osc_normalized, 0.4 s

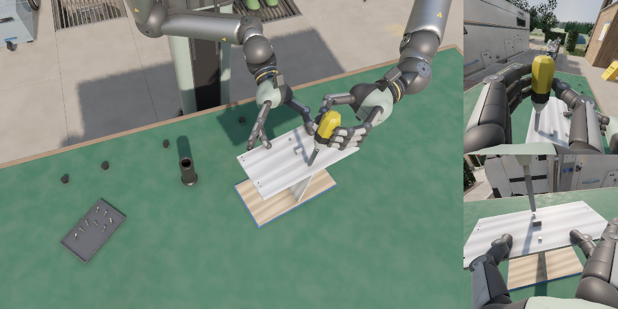R 509 52 965, 95 1 -31, 0 -100 -1, 96, tips 0 -58 145, 23 101 130, 0 56 147, -23 97 134. L 594 73 1112, 26 -97 -1, -97 -26 1, 27, tips 0 24 145, 23 -20 147, 0 -20 146, -23 -21 146. Base. Camera 863 -233 1634, -46 18 -87, 33 94 2

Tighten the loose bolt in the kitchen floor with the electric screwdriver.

[0.000, 0.000, 0.000, 0.000, 0.000, 0.000, -0.55, 0.000, 0.000, 0.000, 0.000, 0.000, 0.000, 0.000, 0.000, 0.000, 0.000, 0.000, 0.000, -0.161, -0.025, 0.066, 0.000, 0.000, 0.000, 0.81, 0.000, 0.000, 0.000, 0.000, 0.000, 0.000, 0.000, 0.000, 0.000, 0.000, 0.000, 0.000, 0.000, 0.000, 0.000]
